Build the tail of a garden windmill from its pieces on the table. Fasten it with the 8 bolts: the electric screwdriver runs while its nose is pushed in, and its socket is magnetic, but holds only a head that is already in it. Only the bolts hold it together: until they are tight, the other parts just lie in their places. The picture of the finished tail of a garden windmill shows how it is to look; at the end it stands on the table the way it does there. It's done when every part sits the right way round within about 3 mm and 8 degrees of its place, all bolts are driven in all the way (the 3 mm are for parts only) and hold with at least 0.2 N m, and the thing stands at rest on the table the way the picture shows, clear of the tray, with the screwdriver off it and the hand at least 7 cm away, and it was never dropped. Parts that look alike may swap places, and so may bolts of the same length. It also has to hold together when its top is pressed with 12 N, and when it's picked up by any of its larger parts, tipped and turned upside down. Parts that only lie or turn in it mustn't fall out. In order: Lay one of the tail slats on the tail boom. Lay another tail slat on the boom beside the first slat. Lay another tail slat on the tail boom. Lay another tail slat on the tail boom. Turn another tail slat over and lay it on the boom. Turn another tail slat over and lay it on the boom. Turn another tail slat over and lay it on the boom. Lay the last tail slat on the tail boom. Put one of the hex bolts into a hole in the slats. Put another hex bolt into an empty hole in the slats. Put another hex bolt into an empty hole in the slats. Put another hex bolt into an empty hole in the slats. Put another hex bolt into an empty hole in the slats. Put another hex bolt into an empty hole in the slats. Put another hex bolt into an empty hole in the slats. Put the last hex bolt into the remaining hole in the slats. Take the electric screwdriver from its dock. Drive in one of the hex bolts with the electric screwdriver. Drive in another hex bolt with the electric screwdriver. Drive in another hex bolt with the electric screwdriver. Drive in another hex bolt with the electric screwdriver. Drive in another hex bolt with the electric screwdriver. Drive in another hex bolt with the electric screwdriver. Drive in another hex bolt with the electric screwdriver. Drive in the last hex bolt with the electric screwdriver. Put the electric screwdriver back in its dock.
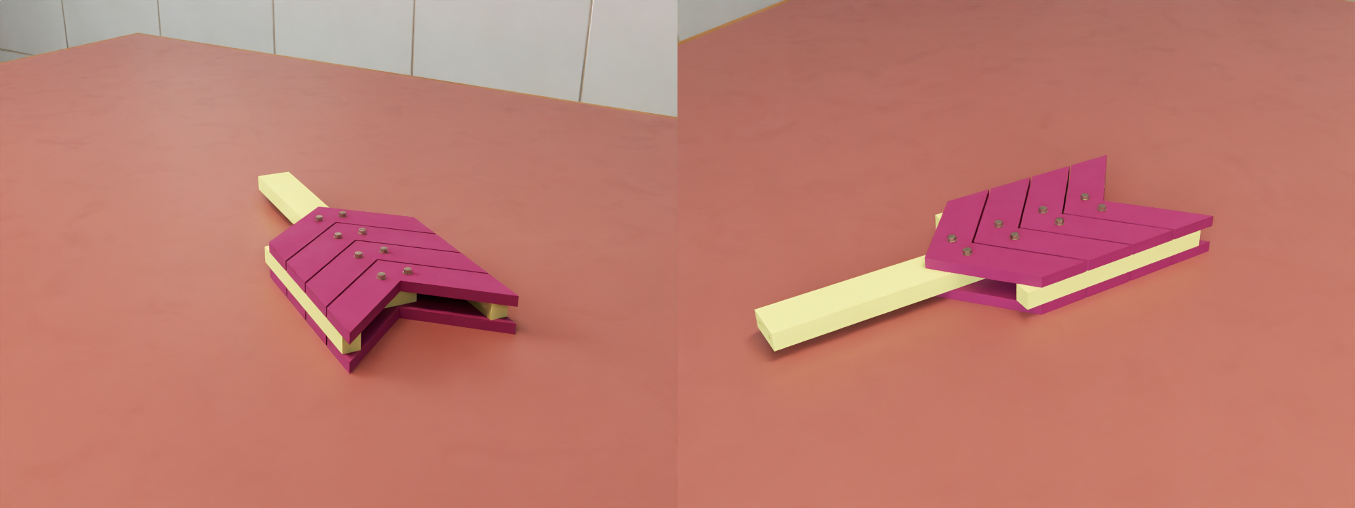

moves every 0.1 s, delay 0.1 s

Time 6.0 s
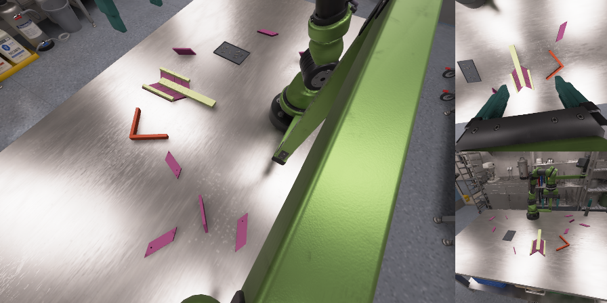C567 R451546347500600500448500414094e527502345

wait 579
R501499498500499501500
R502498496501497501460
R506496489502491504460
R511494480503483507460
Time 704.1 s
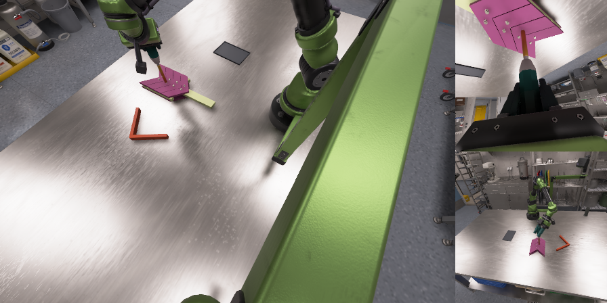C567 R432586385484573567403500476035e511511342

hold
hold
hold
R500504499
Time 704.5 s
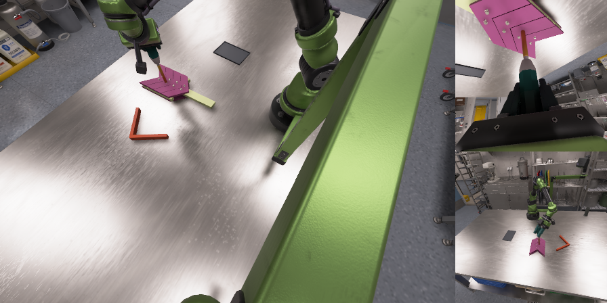C567 R432587385484573567403500476035e511511342

hold
hold
R500505500
hold
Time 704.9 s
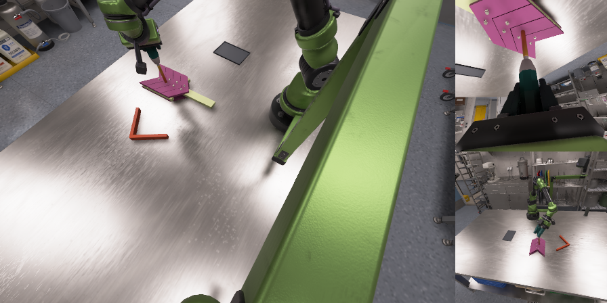C567 R432587385484573567403501477035e511511342

hold
hold
hold
hold
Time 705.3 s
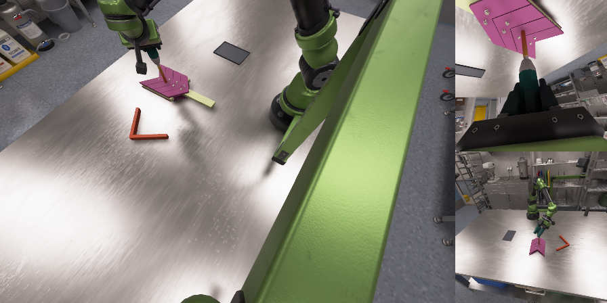C567 R432587385484573567403501476035e511511342

hold
R501504499
hold
hold
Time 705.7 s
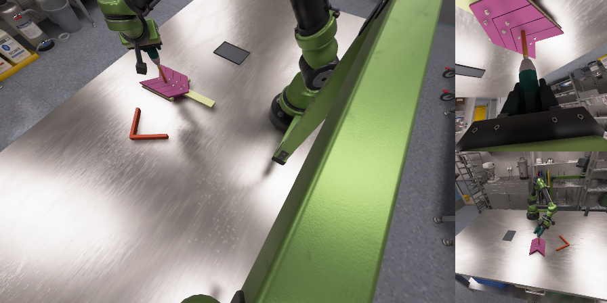C567 R432587385484573567403500477035e511511342

R500504500
hold
hold
hold
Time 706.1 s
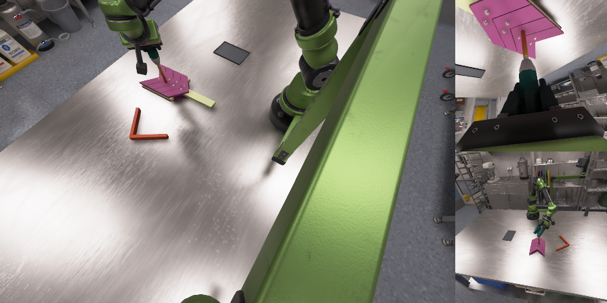C567 R432587385484573567403500476035e511511342

hold
R500505499
hold
hold
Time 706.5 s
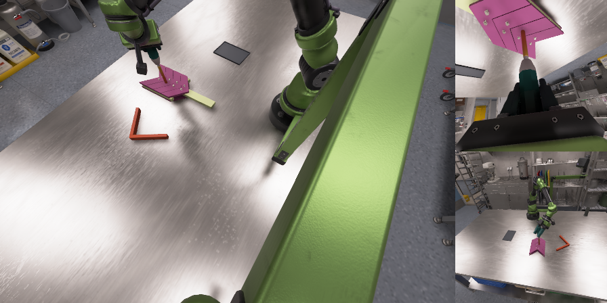C567 R432587385484573567403500476035e511511342

hold
hold
hold
hold
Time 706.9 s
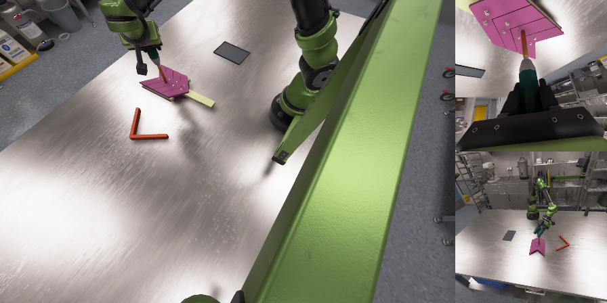C567 R432588385484573567403501476035e511511342

hold
hold
hold
hold
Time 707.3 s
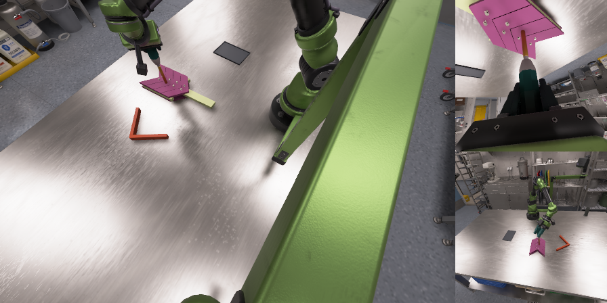C567 R432588385484573567403501476035e511511342

hold
hold
hold
hold
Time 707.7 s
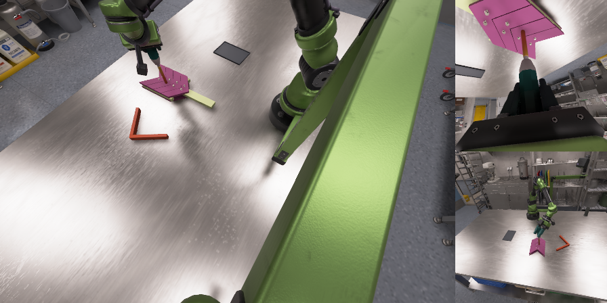C567 R432588385484573567403501476035e511511342

hold
hold
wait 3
R500502499
R500499499
